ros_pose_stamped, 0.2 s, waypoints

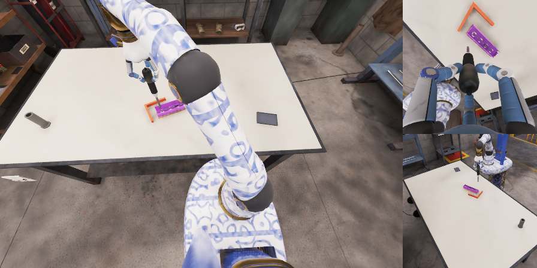R 492 332 301, 3 -4 -100, 52 -85 5, 29, tips 0 -24 146, 17 10 146, -21 10 146. Base. Camera 6 148 700, 48 -2 -88, -5 -100 0
pose: {position: {x: 0.4920, y: 0.3317, z: 0.3013}, orientation: {x: 0.963, y: 0.268, z: 0.007, w: 0.025}}
gripper: {position: 0.0288}
thumb: {thumb_x: 0.0000, thumb_y: -0.0237, thumb_z: 0.1457}
index: {index_x: 0.0174, index_y: 0.0099, index_z: 0.1458}
middle: {middle_x: -0.0211, middle_y: 0.0103, middle_z: 0.1459}
base: {forward: 0.0000, left: 0.0000, turn_left: 0.000}

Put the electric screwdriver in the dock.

pose: {position: {x: 0.4917, y: 0.3317, z: 0.3023}, orientation: {x: 0.963, y: 0.268, z: 0.007, w: 0.025}}
gripper: {position: 0.0138}
thumb: {thumb_x: -0.0020, thumb_y: -0.0006, thumb_z: 0.1337}
index: {index_x: 0.0026, index_y: 0.0008, index_z: 0.1378}
middle: {middle_x: 0.0043, middle_y: -0.0117, middle_z: 0.1278}
base: {forward: 0.0000, left: 0.0219, turn_left: 0.000}
